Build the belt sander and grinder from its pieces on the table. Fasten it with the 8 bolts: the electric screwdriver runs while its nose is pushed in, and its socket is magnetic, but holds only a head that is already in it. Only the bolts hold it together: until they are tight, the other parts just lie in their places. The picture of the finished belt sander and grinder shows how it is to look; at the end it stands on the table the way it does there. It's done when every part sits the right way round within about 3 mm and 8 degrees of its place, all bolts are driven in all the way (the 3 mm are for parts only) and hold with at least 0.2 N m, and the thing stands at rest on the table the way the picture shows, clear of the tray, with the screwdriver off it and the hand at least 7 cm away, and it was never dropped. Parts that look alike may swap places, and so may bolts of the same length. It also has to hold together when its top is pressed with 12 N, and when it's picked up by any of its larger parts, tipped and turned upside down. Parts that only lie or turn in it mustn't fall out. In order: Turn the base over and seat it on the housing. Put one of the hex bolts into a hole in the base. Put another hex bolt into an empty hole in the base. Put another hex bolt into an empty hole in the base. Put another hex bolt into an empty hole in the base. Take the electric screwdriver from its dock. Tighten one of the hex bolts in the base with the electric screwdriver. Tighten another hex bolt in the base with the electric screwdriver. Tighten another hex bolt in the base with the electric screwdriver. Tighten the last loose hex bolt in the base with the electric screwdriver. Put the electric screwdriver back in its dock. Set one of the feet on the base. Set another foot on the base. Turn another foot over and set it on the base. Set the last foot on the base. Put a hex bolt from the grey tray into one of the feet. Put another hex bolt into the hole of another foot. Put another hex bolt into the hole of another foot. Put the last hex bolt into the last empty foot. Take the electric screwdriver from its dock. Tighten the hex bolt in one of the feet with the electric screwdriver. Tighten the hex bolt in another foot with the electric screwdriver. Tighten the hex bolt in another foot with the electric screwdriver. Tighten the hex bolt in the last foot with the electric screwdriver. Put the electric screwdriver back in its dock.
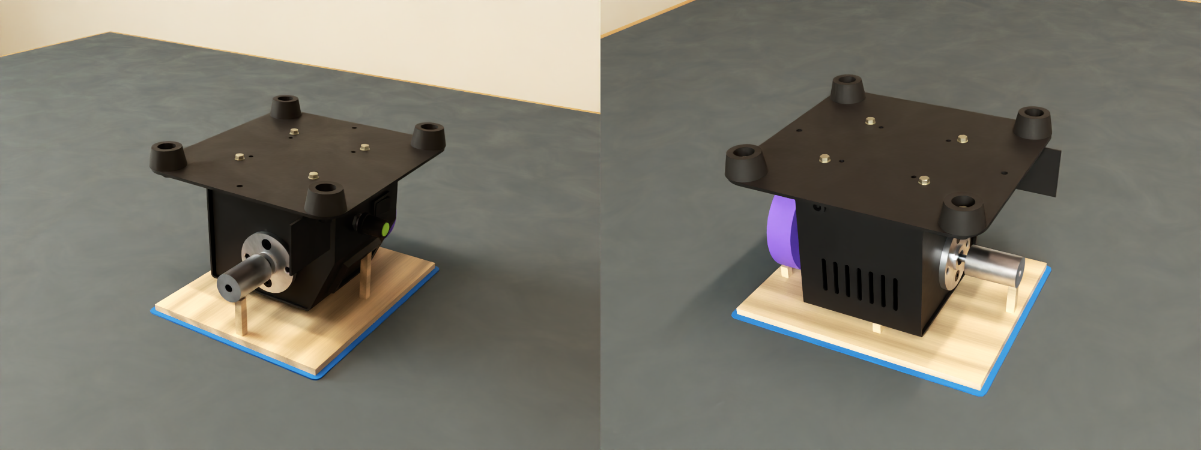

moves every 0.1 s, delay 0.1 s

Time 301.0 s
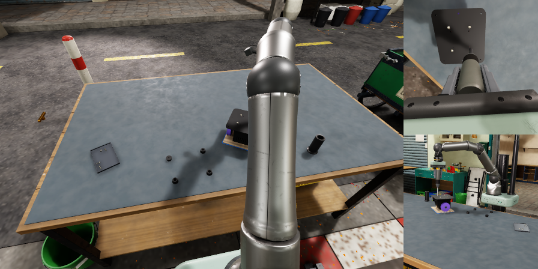C546 R563614417500600500533500594036e534553330

hold
hold
hold
hold
hold
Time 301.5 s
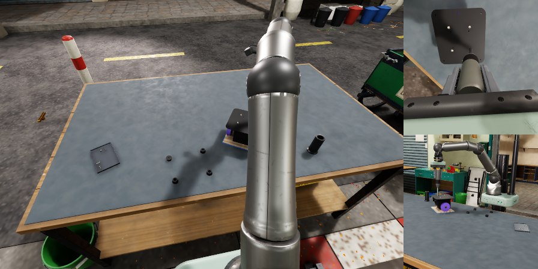C546 R563614417500600500533500594036e534553330

hold
hold
hold
hold
hold
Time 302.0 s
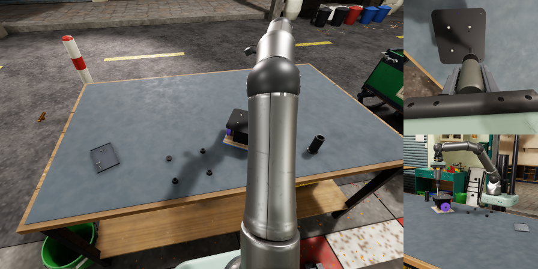C546 R563614417500600500533500594036e534553330

hold
hold
hold
hold
hold
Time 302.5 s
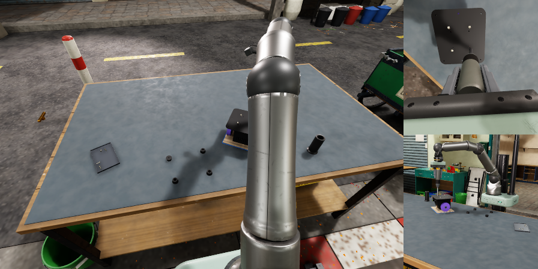C546 R563614417500600500533500594036e534553330

hold
hold
hold
hold
hold
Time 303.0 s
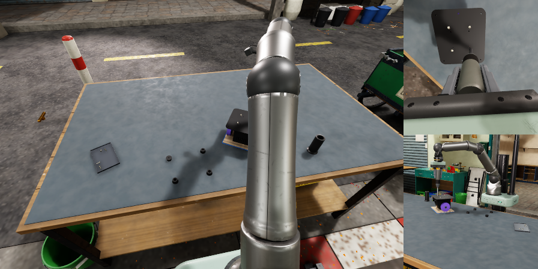C546 R563614417500600500533500594036e534553330

hold
hold
hold
hold
hold
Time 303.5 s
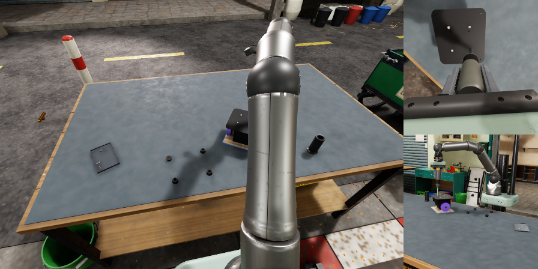C546 R563614417500600500533500594036e534553330

hold
hold
hold
hold
hold
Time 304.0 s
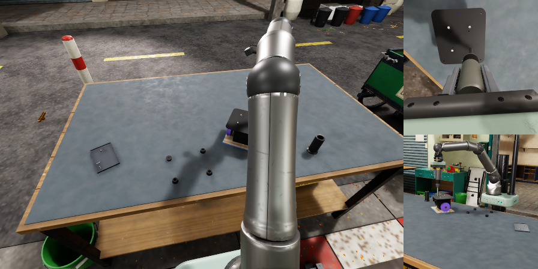C546 R563614417500600500533500594036e534553330

hold
hold
hold
hold
hold
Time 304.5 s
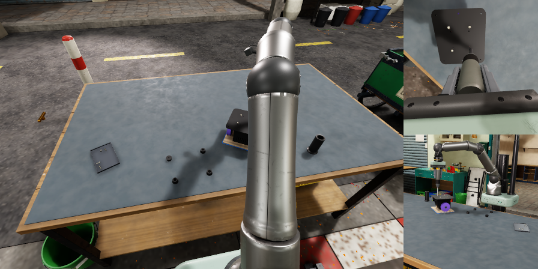C546 R563614417500600500533500594036e534553330

hold
hold
hold
hold
hold
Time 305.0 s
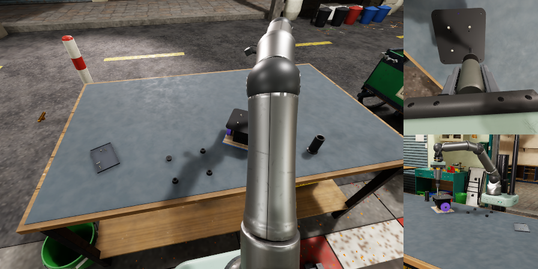C546 R563614417500600500533500594036e534553330

hold
hold
hold
hold
hold
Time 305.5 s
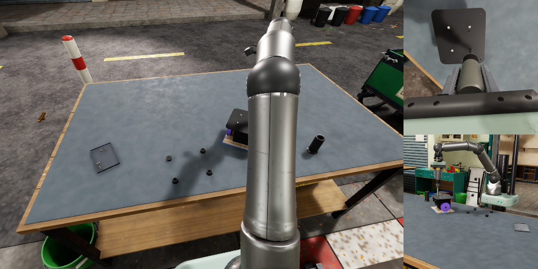C546 R563614417500600500533500594036e534553330

hold
R500500500
R500491499
R494486501
R485483505
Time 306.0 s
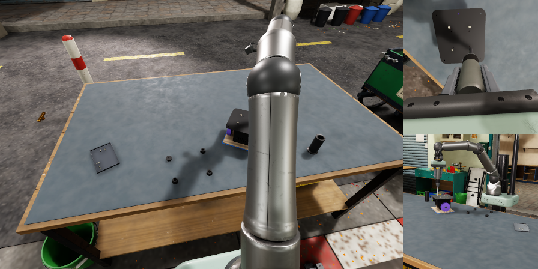C546 R562611417500600500533500594036e534553330

R474488511
R466496515
R469501513
R480506508
R491505504
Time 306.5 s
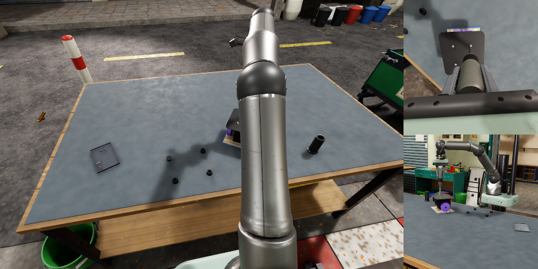C546 R547609423500600500533500594036e529557334

hold
hold
hold
R500499500
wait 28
R501500500
hold
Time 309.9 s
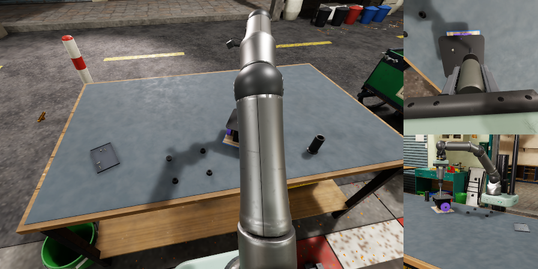C546 R546610424500600500533500594036e529557334

R501501499
hold
R500500500
hold
R500500500
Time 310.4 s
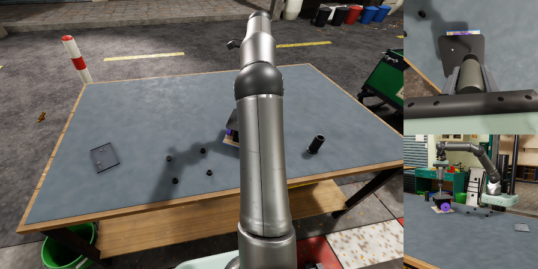C546 R547611423500600500533500594036e529557334

hold
hold
R500498500
hold
R501499500
